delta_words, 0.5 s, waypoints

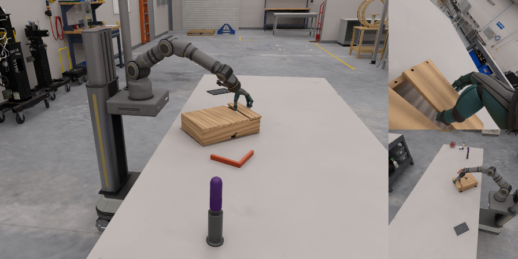R 236 511 1454, 3 100 -4, 92 -1 39, 56, tips 13 5 105, 18 73 105, 4 74 105. Base. Camera 607, 0 40 92, 100 1 0

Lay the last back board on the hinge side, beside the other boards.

R left 4 down 2 tipaway 0 close 14t501522498i500487499m500492499 B500500500
